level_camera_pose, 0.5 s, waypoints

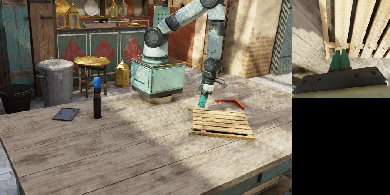R 326 586 1518, -15 99 -2, 12 0 -99, 6. Camera 645, 2 35 94, 100 -4 0
R582647630485599498512500401006

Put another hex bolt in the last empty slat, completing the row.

R583648630485599498512500401000
